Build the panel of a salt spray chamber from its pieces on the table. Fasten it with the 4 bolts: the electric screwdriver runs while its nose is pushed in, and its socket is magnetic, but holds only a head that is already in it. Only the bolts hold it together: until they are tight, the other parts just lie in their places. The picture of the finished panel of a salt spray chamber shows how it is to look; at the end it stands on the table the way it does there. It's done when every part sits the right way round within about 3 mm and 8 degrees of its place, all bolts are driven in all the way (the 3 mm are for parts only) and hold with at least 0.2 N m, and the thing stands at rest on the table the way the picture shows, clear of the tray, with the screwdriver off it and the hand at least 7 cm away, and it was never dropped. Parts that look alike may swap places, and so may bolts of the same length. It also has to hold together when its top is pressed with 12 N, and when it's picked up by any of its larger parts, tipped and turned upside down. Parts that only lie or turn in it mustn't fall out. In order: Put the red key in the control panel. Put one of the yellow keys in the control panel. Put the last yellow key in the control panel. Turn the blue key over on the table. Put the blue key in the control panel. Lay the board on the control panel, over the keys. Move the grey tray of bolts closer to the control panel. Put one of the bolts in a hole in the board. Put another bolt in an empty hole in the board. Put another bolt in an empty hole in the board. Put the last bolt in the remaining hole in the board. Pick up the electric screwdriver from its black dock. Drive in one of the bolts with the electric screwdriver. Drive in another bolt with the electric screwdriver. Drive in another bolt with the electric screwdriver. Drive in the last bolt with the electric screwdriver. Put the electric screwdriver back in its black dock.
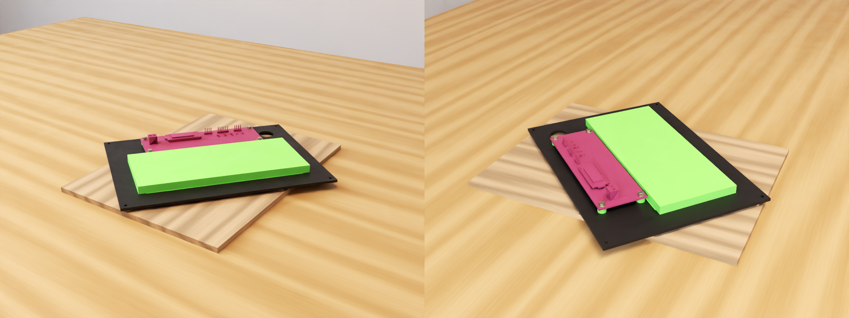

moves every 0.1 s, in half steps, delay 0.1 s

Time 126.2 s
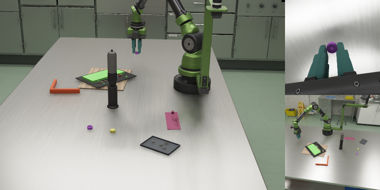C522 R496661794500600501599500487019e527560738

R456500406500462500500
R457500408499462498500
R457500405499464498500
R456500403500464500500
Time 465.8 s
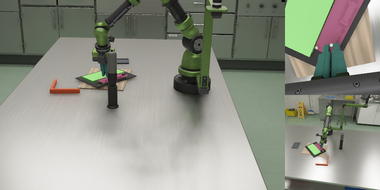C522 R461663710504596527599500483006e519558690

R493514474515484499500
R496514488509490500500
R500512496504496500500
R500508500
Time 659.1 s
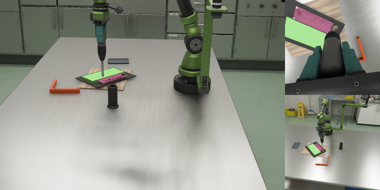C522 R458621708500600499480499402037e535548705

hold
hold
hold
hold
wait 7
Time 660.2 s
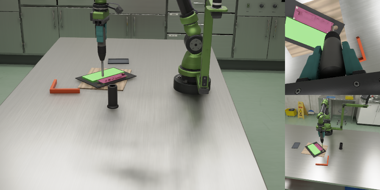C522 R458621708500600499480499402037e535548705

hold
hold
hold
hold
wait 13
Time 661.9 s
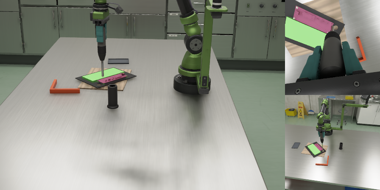C522 R458621708500600499480499402037e535548705

hold
hold
hold
hold
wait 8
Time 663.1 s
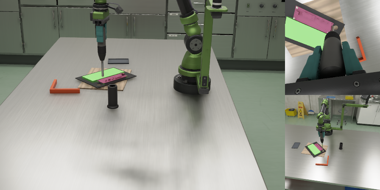C522 R458621708500600499480499402037e535548705

hold
hold
hold
hold
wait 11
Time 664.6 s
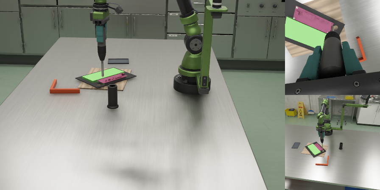C522 R458621708500600499480499402037e535548705

hold
hold
hold
hold
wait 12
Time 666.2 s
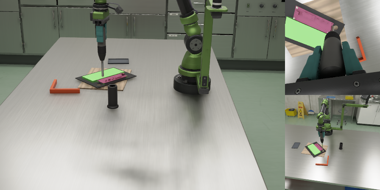C522 R458621708500600499480499402037e535548705

hold
hold
hold
hold
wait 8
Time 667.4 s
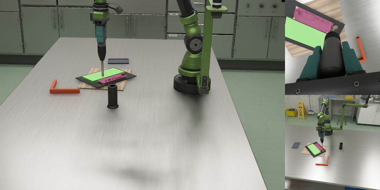C522 R458621708500600499480499402037e535548705

hold
hold
hold
hold
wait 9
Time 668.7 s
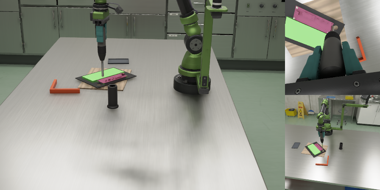C522 R458621708500600499480499402037e535548705

hold
hold
hold
hold
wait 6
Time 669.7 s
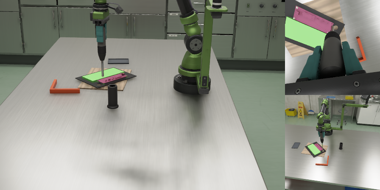C522 R458621708500600499480499402037e535548705

hold
hold
hold
hold
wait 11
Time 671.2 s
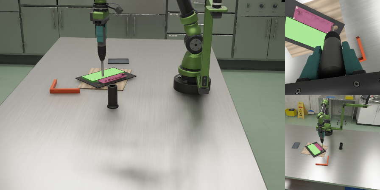C522 R458621708500600499480499402037e535548705

hold
R500498500
R502504499
R504510500
R504514500
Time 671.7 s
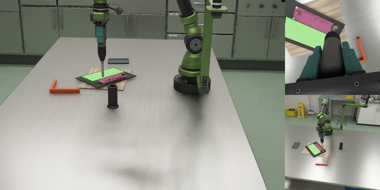C522 R459622708500600499480499402037e535548705

R503514501
R502512499
R502508499
R500504500
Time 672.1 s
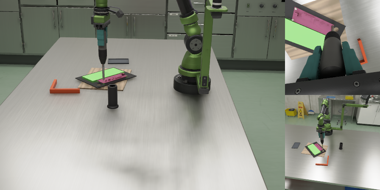C522 R459625708500600499480499402037e535548705

R500502500
R500500500
hold
hold
hold
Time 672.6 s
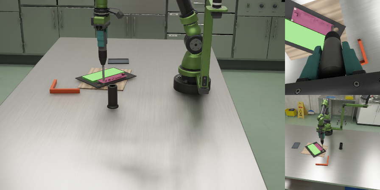C522 R459626708500600499480499402037e535548705

hold
hold
hold
R500498500
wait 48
R500498500
R501500502
hold
R500500500
R500500500
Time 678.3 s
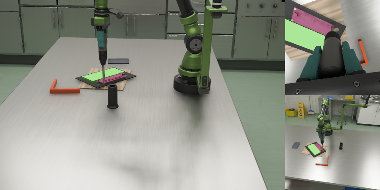C522 R459626708500600499480499402037e535548705

R500502500
hold
hold
R500498500
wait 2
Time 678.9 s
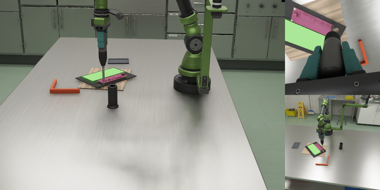C522 R459627708500600499480499402037e534548705

hold
hold
hold
hold
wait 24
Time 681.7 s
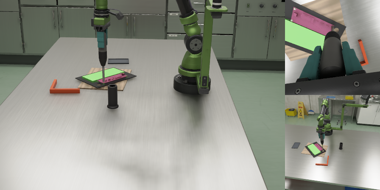C522 R459627708500600499480499402037e534548705

hold
hold
hold
hold
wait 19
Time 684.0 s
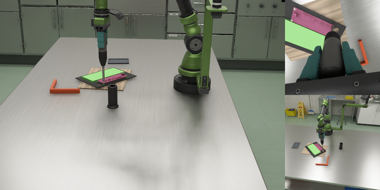C522 R459627708500600499480499402037e534548705

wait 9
R500498500
hold
R500500500
hold
R500500500
R500500500
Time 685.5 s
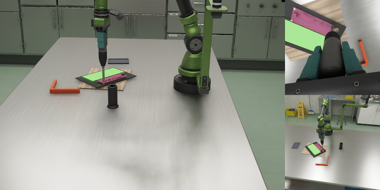C522 R459627708500600499480499402037e534548705

R500500500
R500500500
hold
hold
hold
R500502500
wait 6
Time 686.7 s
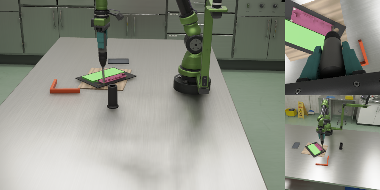C522 R459628708500600499480499402037e534548705

hold
hold
hold
hold
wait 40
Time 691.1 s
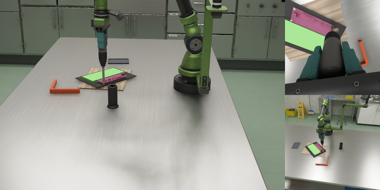C522 R459628708500600499480499402037e534548705

hold
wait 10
R500504500
R500506500
R500508500
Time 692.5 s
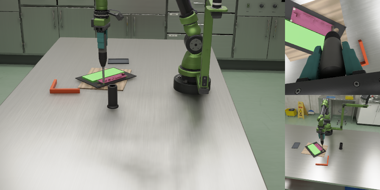C522 R459628708500600499480499402037e534548705

R500508500
hold
R500506500
hold
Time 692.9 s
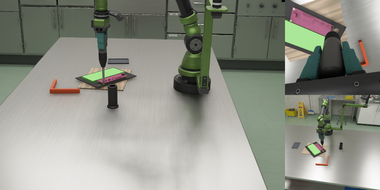C522 R459628708500600499480499402037e534548705

hold
R500506500
hold
hold
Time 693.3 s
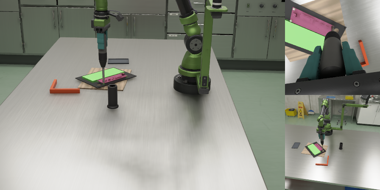C522 R459629708500600499480499402037e534548705

hold
R500506500
hold
hold
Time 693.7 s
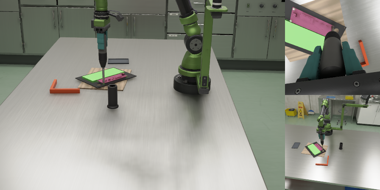C522 R459629708500600499480499402037e534548705

hold
hold
R500506500
hold
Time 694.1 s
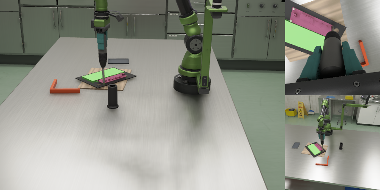C522 R459629708500600499480499402037e534548705

hold
hold
hold
R500506500
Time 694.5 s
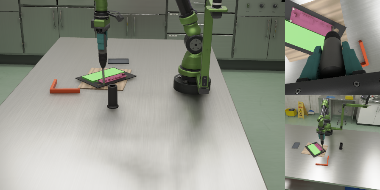C522 R459629708500600499480499402037e534548705

hold
hold
hold
hold
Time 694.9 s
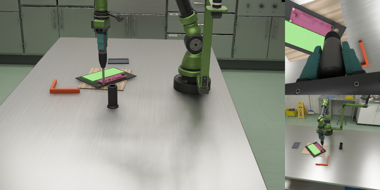C522 R459629708500600499480499402037e534548705

hold
R500506500501500502500
hold
hold
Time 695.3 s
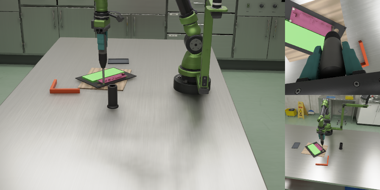C522 R459629708500600499480499402037e534548705

hold
hold
hold
hold
hold
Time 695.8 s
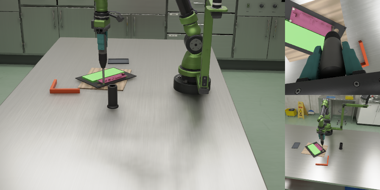C522 R459629708500600499480499402037e534548705

hold
hold
hold
hold
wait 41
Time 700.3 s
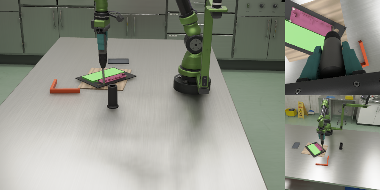C522 R459629708500600499480499402037e534548705

hold
hold
hold
hold
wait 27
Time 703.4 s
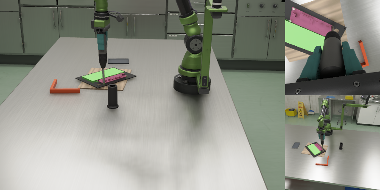C522 R459629708500600499480499402037e534548705

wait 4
R501502502498500501500
R504498507495500503500
R507496514492500506500
R511500521487500509500
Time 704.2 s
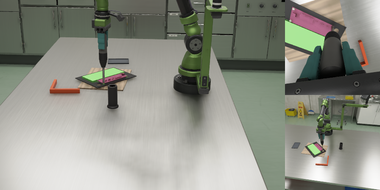C522 R460629709498600497480497402037e535548706

R515502528480500510500
R518504534477500512500
R518506534478500514500
R518508534478502514500
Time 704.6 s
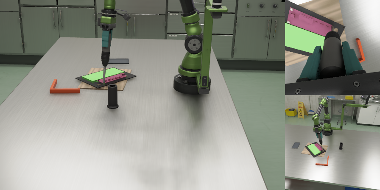C522 R464629715490598482481480404037e540546708

R518510534478502514500
R517510532480500513500
R513508525483500511500
R509506518488500508500
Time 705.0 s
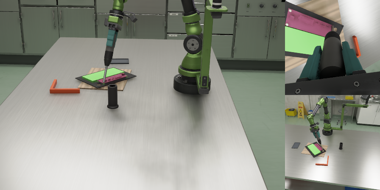C522 R467632722480592465484462409037e543546712

R505502513494500505500
R501496506
R499492503
R500486500
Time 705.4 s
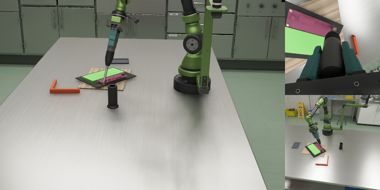C522 R468632724478590462485458410037e542546713

R502478504502500499500
R506466511507500496500
R509458518512500494500
R511460521520500487500
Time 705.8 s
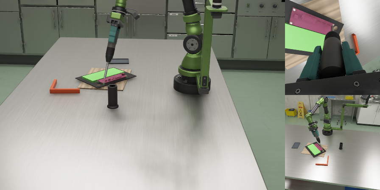C522 R469628725479591464484461409037e545545712

R512466523526500484500
R512476523528500485500
R514486527528500485500
R517492532528500485500
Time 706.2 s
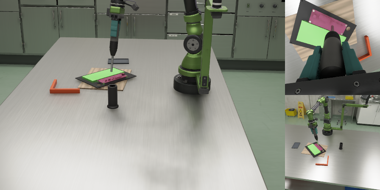C522 R472621731491598484481483403037e547545710

R518494534525500487500
R517496529514500493500
R514498522507500496500
R508498516
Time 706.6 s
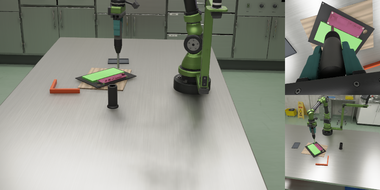C522 R476620737499600499480499402037e547545710

R506498511
R504496507
hold
R501498502
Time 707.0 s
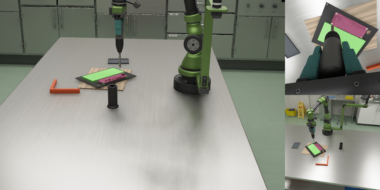C522 R477620739499600500480500402037e547545710

hold
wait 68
R500500500
R504510498
R506518499
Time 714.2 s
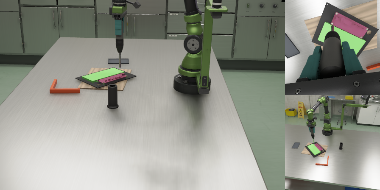C522 R477621739499600500480500402037e547545710

R506520499
R504516500
R502512499
R500508500
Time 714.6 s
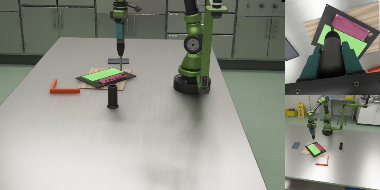C522 R478625739499600500480500402037e547545710

R500504500
R500502500
hold
R500500500
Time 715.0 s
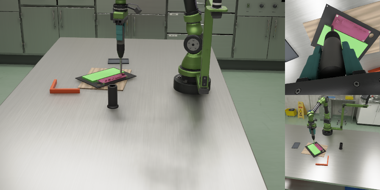C522 R478627739499600500480499402037e547545710

hold
R500500500
hold
R500502500
